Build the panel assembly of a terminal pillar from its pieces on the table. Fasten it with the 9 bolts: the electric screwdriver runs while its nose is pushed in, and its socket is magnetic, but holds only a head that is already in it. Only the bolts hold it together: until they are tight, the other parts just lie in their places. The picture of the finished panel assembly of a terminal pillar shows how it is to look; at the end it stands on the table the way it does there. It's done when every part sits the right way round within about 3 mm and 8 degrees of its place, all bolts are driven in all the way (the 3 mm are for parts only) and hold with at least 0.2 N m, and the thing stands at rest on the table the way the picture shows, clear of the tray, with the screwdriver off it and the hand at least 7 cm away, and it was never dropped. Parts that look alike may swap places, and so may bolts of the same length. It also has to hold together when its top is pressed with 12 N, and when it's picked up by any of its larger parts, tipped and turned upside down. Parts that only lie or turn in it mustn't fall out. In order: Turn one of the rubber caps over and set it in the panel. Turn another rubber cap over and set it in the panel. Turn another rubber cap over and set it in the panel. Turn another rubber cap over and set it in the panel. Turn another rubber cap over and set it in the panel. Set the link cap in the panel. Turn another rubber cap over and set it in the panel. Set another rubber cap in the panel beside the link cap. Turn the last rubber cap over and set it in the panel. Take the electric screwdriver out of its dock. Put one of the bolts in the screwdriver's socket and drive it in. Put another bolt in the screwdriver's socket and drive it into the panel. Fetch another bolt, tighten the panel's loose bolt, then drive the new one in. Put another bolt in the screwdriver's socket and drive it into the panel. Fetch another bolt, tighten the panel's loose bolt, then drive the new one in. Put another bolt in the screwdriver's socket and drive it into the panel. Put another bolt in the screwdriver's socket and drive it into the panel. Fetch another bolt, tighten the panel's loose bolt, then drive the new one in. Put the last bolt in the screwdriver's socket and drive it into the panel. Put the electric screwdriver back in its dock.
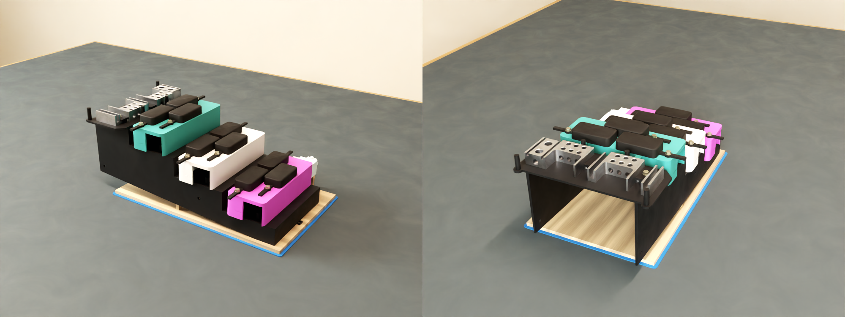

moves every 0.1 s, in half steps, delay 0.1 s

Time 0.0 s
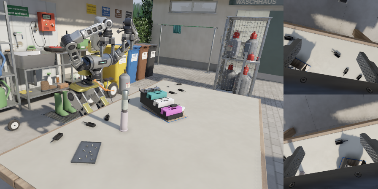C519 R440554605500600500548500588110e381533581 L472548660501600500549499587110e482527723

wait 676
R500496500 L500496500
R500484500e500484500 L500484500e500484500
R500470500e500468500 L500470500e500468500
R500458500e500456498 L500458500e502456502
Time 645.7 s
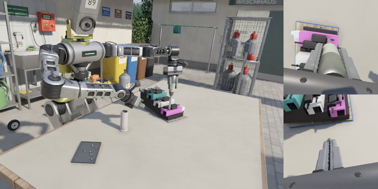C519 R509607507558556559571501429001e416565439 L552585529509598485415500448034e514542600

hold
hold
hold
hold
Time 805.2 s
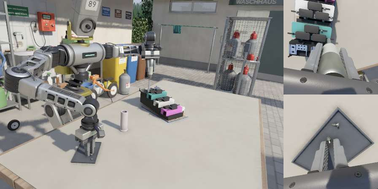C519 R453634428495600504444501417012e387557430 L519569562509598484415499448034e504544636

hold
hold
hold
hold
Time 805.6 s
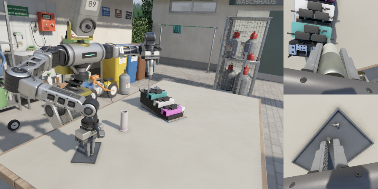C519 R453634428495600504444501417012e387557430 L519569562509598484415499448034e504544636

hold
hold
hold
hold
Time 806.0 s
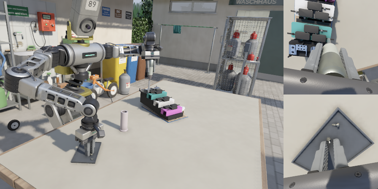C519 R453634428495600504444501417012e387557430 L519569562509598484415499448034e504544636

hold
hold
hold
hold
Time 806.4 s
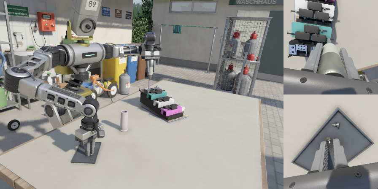C519 R453634428495600504444501417012e387557430 L519569562509598484415499448034e504544636

hold
hold
hold
L498502500
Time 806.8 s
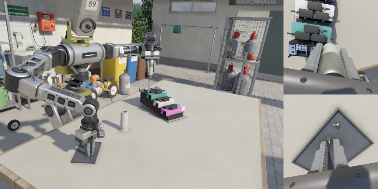C519 R453634428495600504444501417012e387557430 L519569562509598484415499448034e504544636

L498508502
L500510502
R500500502500500500495 L500514500
L500518500
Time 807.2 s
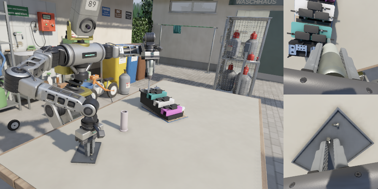C519 R453634428496600504444501417012e387557430 L519570562510598484415500448034e504544637

L500520500
L502520500
hold
hold
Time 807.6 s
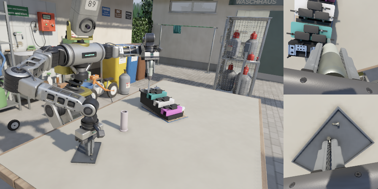C519 R453634429496600504444501417005e387557430 L519571562510598484415500448034e504544637

hold
hold
R504498497
R506498497
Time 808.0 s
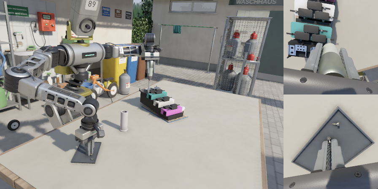C519 R453634429496600504444501417005e387557430 L519571562510598484415500448034e504544637

R508498497
R508500497
R508500497
R504502497
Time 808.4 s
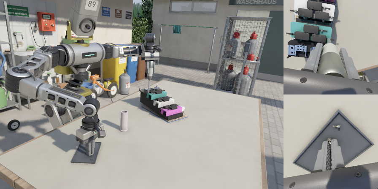C519 R454634428496600504444501417005e388557430 L519571562510598484415500448034e504544637

R502504498
hold
hold
R500502500500500500495
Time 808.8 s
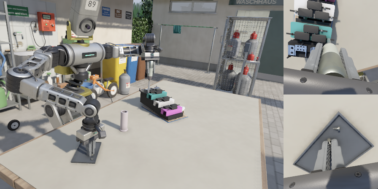C519 R455634427496600504444501417005e389557430 L519571562510598484415500448034e504545637

hold
hold
hold
hold
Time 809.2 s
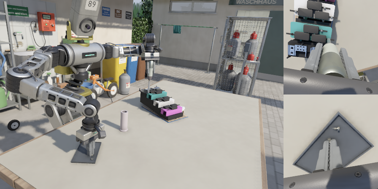C519 R455634427496600504444501417001e389557430 L519571562510598484415500448034e504545637

hold
hold
hold
hold
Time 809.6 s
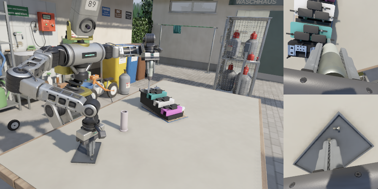C519 R455634427496600504444501417001e389557430 L519571562510598484415500448034e504545637

hold
hold
hold
hold
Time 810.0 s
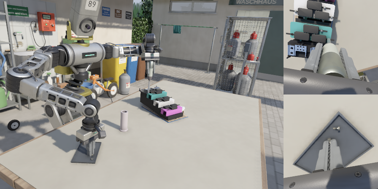C519 R455634427496600504444501417001e389557430 L519572562509598484415500448034e504545637

hold
hold
hold
hold
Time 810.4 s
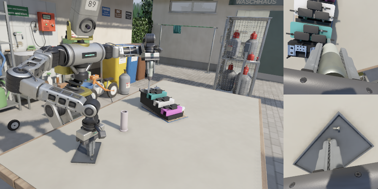C519 R455634427496600504444501417001e389557430 L519572562509598484415500448034e504545637

hold
hold
hold
hold
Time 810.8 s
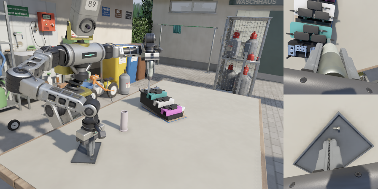C519 R455634427496600504444501417001e389557430 L519572562509598484415500448034e504545637

hold
hold
hold
hold
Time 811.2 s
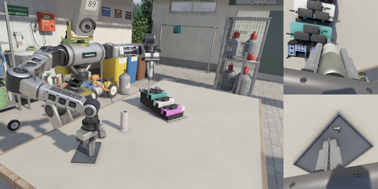C519 R455634427496600504444501417001e389557430 L519572562509598484415500448034e504545637

hold
hold
hold
hold
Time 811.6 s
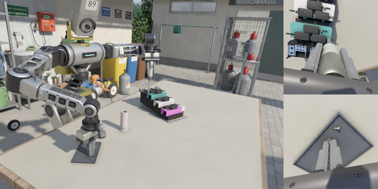C519 R455634427496600504444501417001e389557430 L519572562509598484415500448034e504545637

hold
R502500500 L500510500
R500492502 L500500500
R503482508502496498500 L500490500
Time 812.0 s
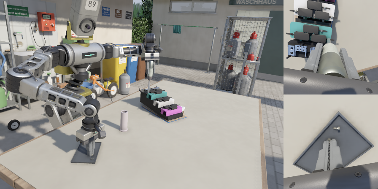C519 R455634427496600504444501417001e389557430 L519572562510598484415500448034e504545637

R511468518505490495500 L500482500
R522458531509486492500 L502476502
R532448543512480488500 L502474502
R540442554513474483500 L508482501498500498500
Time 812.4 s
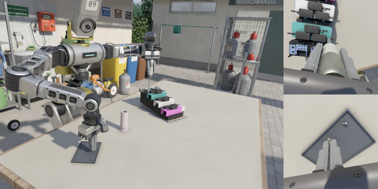C519 R457628431499600507450505414001e388556430 L519568562509598484415499448034e505544636

R548442564512468479500 L519488505493500495500
R550448572514466475500 L528494507491500494500
R552450576513466473500 L528504507491500494500
R554454575513466473500e518494501 L523510506493500493500
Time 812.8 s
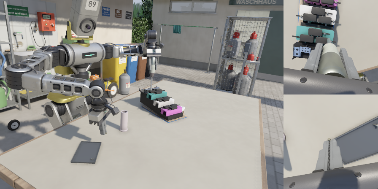C519 R467615445511598518473520406001e389554429 L523566563512597480415500448034e504543638

R554458573511466472500 L514512501
R554462575510464468500 L506512501498500498500
R552470576510464466500
R553478580508466464500
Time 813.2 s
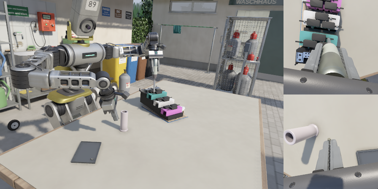C519 R479606462526591531505531405001e394554430 L526568563515596476415500448034e502545640

R556486581505466462500
R556492585505466460500
R556500585503468459500
R556506583500470457500e535530516
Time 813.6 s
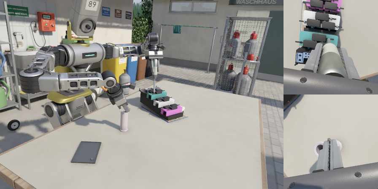C519 R491602480540580544538529412001e401559432 L526569564515596476415500448034e502545641

R555512579500472457500
R552518574501476459500
R546520563499480464500
R538516550499484472500
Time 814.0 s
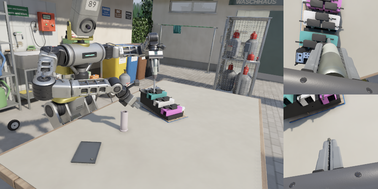C519 R503604498552565555563513424001e409567436 L526569564515596476415500448034e502545641

R527512534498490480500
R514508520498496488500
R504504509499498494500
R500500502
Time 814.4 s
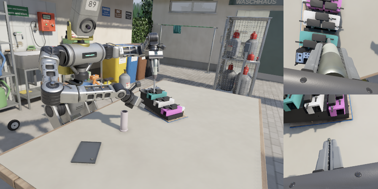C519 R509607506558557559571502429001e414572440 L526569564515596476415500448034e502545641

hold
hold
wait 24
L500500500
L500502500
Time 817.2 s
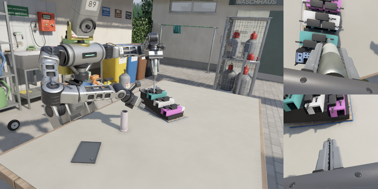C519 R509607507558556559571501430001e414572441 L526569564515596476415500448034e502545641

L500504502
L500504502
L500504500
L502502498
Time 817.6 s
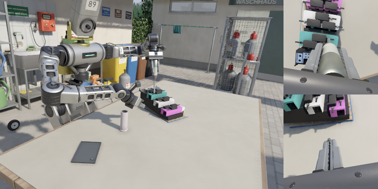C519 R509607507558556559571501430001e414572441 L527570564515596476415500448034e501545641

hold
L502502498
L505504493502500502500
L508510488507500505500
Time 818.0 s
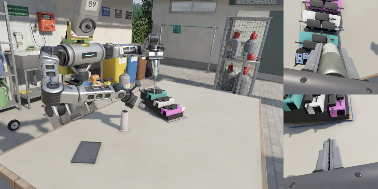C519 R509607507558556559571501430001e414572441 L527570563515596476415500448034e502545641

L510514486509500506500
L508520488509500506500
L504518491507500505500
hold
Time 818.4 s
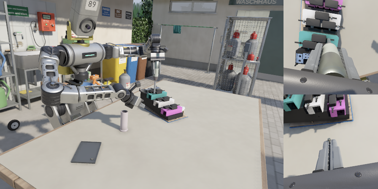C519 R509607507558556559571501430001e414572441 L528571561510598483415500448034e505545635

hold
hold
hold
L502514500
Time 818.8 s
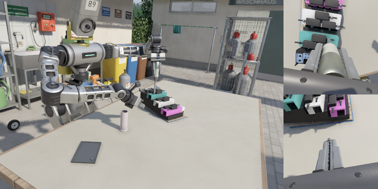C519 R509607507558556559571501430001e414572441 L528571561510598484415500448034e506545634

hold
hold
hold
hold
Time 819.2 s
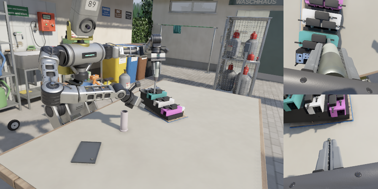C519 R509607507558556559571501430001e414572441 L528572561510598484415500448034e506545634

hold
hold
L500512500500502502500
hold
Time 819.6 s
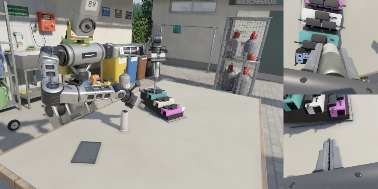C519 R509607507558556559571501430001e414572441 L529572561510598484415500447034e506545634

hold
hold
hold
hold
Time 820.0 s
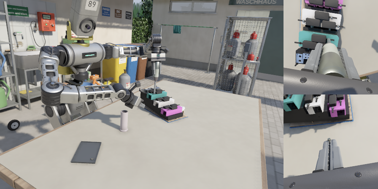C519 R509607507558556559571501430001e414572441 L529572561510598484415500448034e506545634

hold
hold
hold
hold
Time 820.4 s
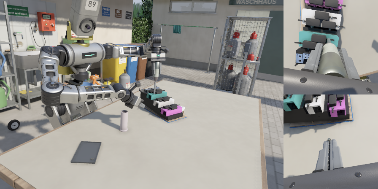C519 R509607507558556559571501430001e414572441 L529572561510598484415500448034e506545634

hold
hold
hold
hold
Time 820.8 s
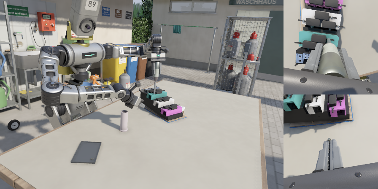C519 R509607507558556559571501430001e414572441 L529572561510598484415500448034e506545634

hold
hold
hold
hold
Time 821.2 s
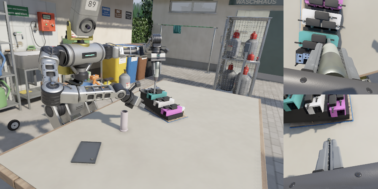C519 R509607507558556559571501430001e414572441 L529572561510598484415500448034e506545634

hold
hold
hold
hold
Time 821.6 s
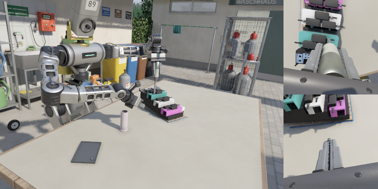C519 R509607507558556559571501430001e414572441 L529572561510598484415500448034e506545634

hold
hold
hold
hold
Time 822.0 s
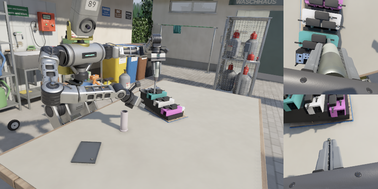C519 R509607507558556559571501430001e414572441 L529572561510598484415500448034e506545634

hold
hold
hold
hold
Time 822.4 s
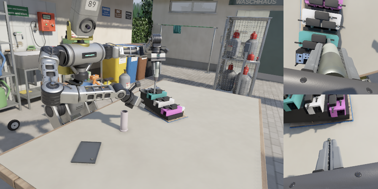C519 R509607507558556559571501430001e414572441 L529572561510598484415500448034e506545634

hold
hold
hold
hold
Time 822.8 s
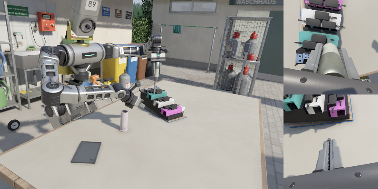C519 R509607507558556559571501430001e414572441 L529572561510598484414500448034e506545634

hold
hold
hold
hold
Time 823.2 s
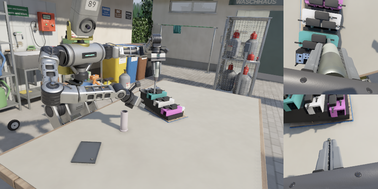C519 R509607507558556559571501430001e414572441 L529572561510598484414500448034e506545634

hold
hold
hold
hold
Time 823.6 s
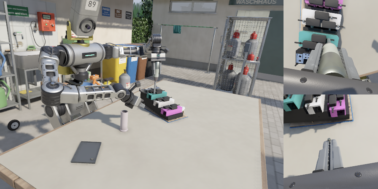C519 R509607507558556559571501430001e414572441 L529572561510598484414500448034e506545634

hold
hold
hold
hold
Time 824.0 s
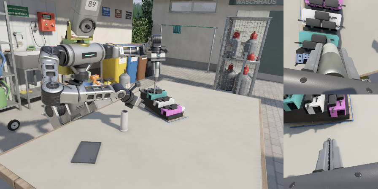C519 R509607507558556559571501430001e414572441 L529572561510598484414500448034e506545634

hold
hold
hold
hold
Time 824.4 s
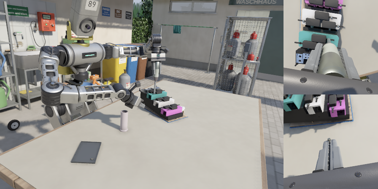C519 R509607507558556559571501430001e414572441 L529572561510598484414500448034e506545634

hold
hold
hold
L500502500
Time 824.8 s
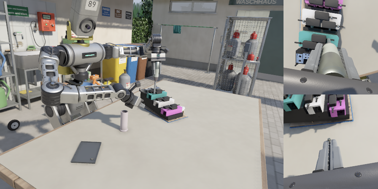C519 R509607507558556559571501430001e414572441 L529572561510598484414500448034e506545634

L500492500
L500484500
L500480498
L500476498
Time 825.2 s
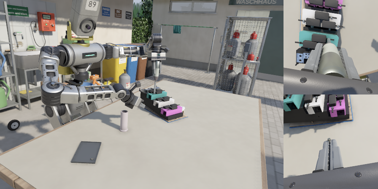C519 R509607507558556559571501430001e414572440 L529570560509598484414499448034e506545633

L499480494
L499484482496500503500
L496484466491500508500
L493486448486500513500
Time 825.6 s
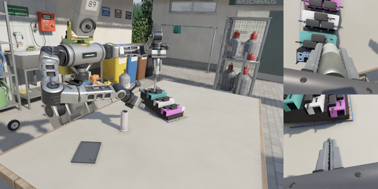C519 R509607507558556559571501430001e414572440 L529566559508598483414498448034e507543630

L487490431483500517500
L485496417481500520500e516502452
Re500498500 L487500409479500520500
L490502410480500522500
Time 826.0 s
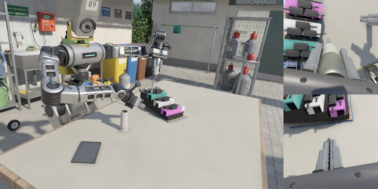C519 R509607507558556559571501430001e414573440 L526564544495596471416481449034e511544622

L491504416479500520500
L493510430482500515500
L496512446486500513500
L495510464491500508500
